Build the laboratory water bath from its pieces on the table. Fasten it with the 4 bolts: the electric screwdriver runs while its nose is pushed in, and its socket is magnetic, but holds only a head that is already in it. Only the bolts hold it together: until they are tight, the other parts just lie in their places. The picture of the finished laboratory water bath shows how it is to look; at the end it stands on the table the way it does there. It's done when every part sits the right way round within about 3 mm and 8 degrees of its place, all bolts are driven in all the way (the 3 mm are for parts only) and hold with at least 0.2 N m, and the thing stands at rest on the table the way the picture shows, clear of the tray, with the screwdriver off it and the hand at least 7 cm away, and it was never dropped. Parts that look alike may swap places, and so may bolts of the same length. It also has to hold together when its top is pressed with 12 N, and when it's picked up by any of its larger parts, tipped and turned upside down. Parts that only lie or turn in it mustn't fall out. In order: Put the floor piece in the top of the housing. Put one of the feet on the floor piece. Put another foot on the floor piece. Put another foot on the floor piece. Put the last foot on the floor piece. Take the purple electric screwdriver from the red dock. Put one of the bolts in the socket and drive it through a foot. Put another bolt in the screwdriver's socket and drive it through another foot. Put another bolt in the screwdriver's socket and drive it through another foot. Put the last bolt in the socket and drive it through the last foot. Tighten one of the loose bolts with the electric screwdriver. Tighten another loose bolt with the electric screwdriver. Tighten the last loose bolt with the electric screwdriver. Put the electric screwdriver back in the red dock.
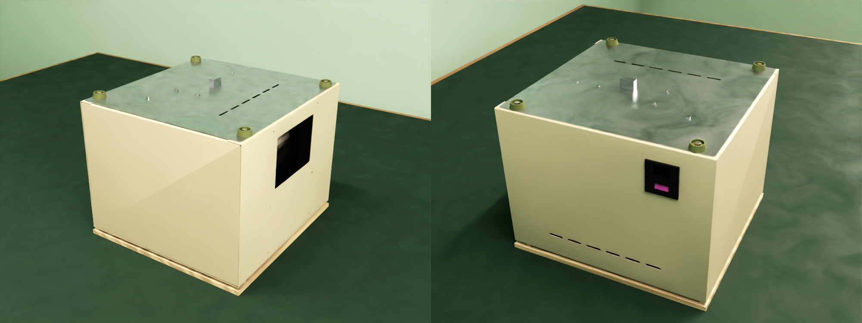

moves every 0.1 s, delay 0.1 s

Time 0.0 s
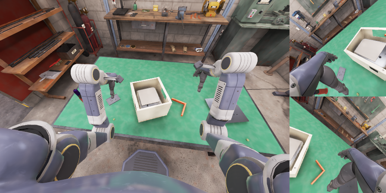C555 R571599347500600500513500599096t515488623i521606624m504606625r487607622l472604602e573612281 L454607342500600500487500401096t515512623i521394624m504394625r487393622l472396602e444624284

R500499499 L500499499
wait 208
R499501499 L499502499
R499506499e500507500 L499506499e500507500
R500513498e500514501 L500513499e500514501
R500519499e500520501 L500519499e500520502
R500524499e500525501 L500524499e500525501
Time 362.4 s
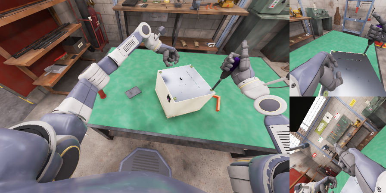C554 R580558342422492562562489577000t566595580i521538573m505532565r489530563l471544574e615594218 L542586364538577448419499441006t518468607i518438607m506457574r490460566l479461559e448570323

hold
hold
hold
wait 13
R498499500
R497500500
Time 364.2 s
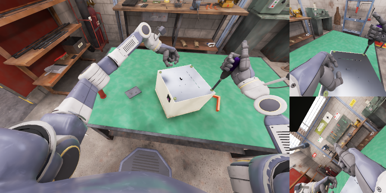C554 R580558342422492562562489577000t566595580i521538573m505532565r489530563l471544574e615594218 L542586364538577448419499441006t518468607i518438607m506457574r490460566l479461559e448570323

R497500500
R497500501
hold
R497500499
R497499498
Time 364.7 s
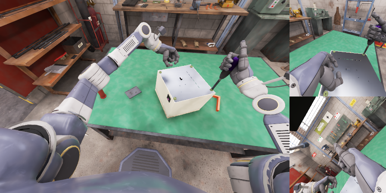C554 R580559343422492562562488577000t566595580i521538573m505532565r489530563l471544574e616592219 L542586364538577448419499441006t518468607i518438607m506457574r490460566l479461559e448570323

R497499497
R498499497
R499499497
R500499497i500500496
R501499497
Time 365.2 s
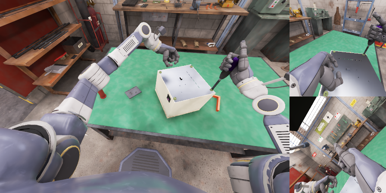C554 R579559342422492562562488577000t566595580i521538573m505532565r489530563l471544574e616593218 L542587364538577448419499441006t518468607i518438607m506457574r490460566l479461559e447570323

R502499498m500502495
R502499500
R501500501
R500500501
hold
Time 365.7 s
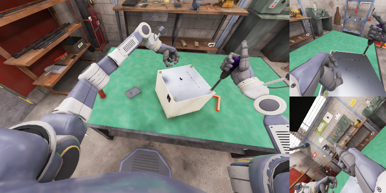C554 R580558342422492562562488578000t566595580i521538572m505532564r489530563l471544574e615595218 L542586364538577448419499441006t518468607i518438607m506457574r490460566l479461559e447570323

R499499500
R498499501
hold
R497499499
R496499499r500501496
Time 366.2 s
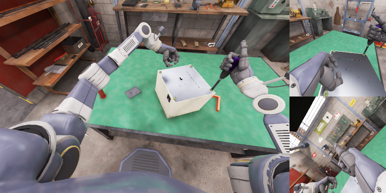C554 R580558343422492562562489577000t566595580i521538572m505532564r489530563l471544574e616593219 L542587364538577448419499441006t518468607i518438607m506457574r490460566l479461559e448570323

R495499498
hold
R497499497
R498499496
R499499496
